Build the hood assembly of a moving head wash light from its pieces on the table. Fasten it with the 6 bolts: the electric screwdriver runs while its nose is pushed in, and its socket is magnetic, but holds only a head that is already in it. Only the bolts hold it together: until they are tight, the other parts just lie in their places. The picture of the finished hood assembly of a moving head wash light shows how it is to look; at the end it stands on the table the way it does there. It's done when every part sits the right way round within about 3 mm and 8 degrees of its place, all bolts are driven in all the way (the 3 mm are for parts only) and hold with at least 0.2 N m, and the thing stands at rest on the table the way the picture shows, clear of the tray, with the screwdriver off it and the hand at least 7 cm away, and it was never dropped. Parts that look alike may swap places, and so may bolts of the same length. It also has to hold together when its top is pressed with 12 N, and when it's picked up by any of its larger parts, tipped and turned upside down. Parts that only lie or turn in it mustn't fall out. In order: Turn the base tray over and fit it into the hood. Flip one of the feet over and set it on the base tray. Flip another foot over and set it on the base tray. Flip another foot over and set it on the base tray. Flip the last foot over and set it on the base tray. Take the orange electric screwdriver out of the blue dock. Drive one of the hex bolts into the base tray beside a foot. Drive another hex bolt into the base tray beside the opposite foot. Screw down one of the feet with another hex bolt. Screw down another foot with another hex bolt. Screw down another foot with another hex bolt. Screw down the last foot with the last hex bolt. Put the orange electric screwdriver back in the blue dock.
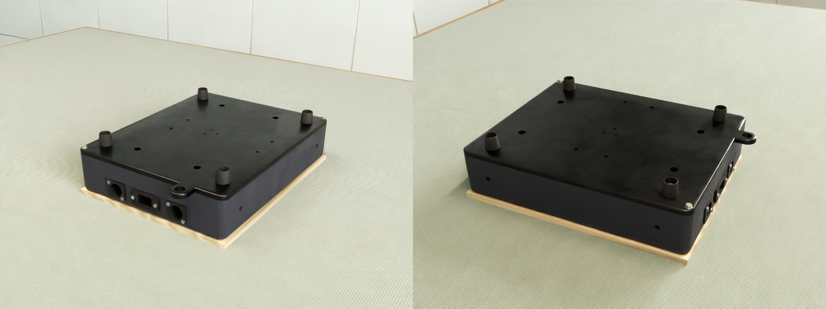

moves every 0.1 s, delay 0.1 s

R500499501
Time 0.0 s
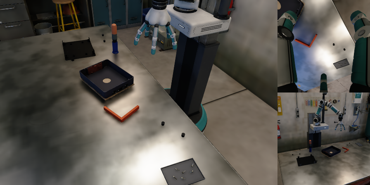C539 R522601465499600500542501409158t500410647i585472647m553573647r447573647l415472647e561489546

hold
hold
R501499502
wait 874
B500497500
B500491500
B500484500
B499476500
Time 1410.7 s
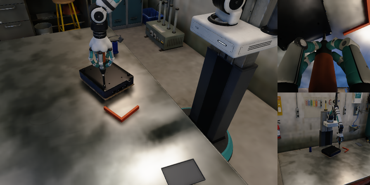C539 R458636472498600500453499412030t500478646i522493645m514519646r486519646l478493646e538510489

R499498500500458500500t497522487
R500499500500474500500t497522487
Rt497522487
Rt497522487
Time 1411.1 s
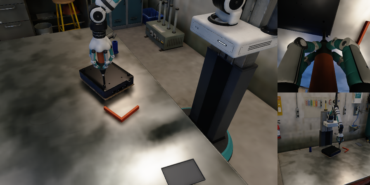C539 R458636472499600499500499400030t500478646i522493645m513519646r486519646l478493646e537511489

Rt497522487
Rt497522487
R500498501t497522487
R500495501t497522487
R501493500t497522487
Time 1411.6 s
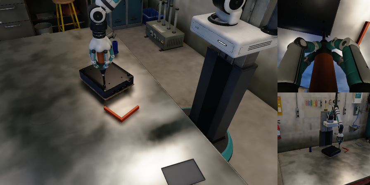C539 R457635472499600499500499400030t500478646i522493645m513519646r486519646l478493646e537511489

R501491500t497522487
R500491499t497522487
R500492499t497522487
R500493499t497522487
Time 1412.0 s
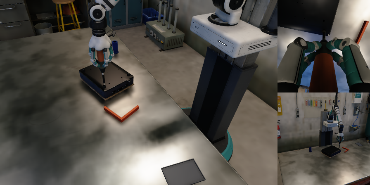C539 R457633471499600499500499400030t500478646i522493645m513519646r486519646l478493646e538510489

Rt497522487
R501497500t497522487
Rt497522487
Rt497522487
Rt497522487
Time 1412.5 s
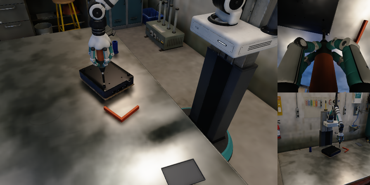C539 R457632471499600499500499400030t500478646i522493645m513519646r486519646l478493646e539509489

Rt497522487
Rt497522487
Rt497522487
Rt497522487
Rt497522487
Rt497522487
Rt497522487
Rt497522487
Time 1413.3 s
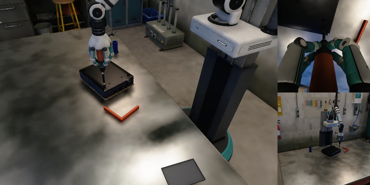C539 R457632471499600499500499400030t500478646i522493645m513519646r486519646l478493646e539509489

Rt497522487
Rt497522487
Rt497522487
Rt497522487
Rt497522487
Rt497522487
Rt497522487
Rt497522487
Rt497522487
Rt497522487
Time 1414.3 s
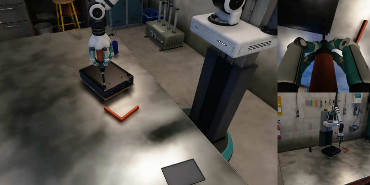C539 R457632471499600499500499400030t500478646i522493645m513519646r486519646l478493646e539509489

Rt497522487
Rt497522487m482476482
Rt497522487
Rt497523487r517471479
Rt497523487
Rt497522487l531513477
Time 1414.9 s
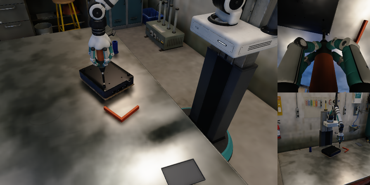C539 R457632471499600499500499400030t500478646i522493645m514519646r486519646l478493646e539509489

Rt497522487l532513477
Rt497522487
Rt497523487m481477482
Rt497523487
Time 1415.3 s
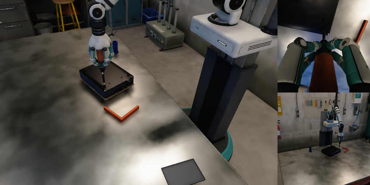C539 R457632471499600499500499400030t500478646i522493645m514519646r486519646l478493646e539509489

Rt497522487
Rt497522487l531512478
Rt497522487
Rt497523487
Rt497523487i477508486l532512477
Rt497522487
Rt497522487r516471479
Rt497522487
